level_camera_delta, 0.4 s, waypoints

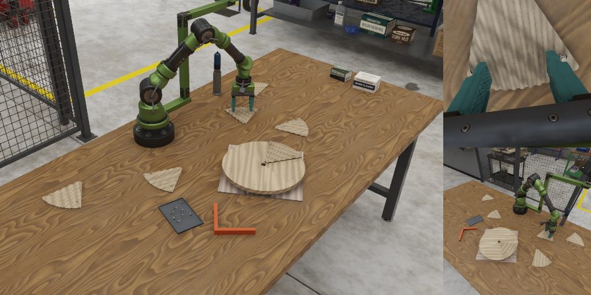R 109 1054 1846, 0 100 0, -100 0 -9, 68. Camera 1079, 1 57 82, 100 -2 0

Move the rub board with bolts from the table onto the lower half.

R500503500500499500510
